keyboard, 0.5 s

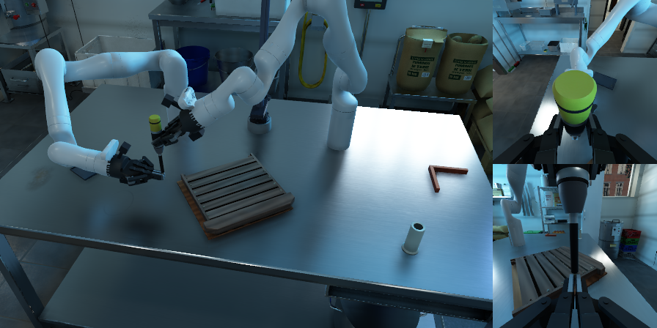R -284 790 966, 97 12 -19, -19 1 -98, 2. L -249 648 962, -82 57 8, 11 1 99, 31. Camera 914, 0 61 79, 100 0 0

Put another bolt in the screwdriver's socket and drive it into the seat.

R> x2 L> r3 s1 x31
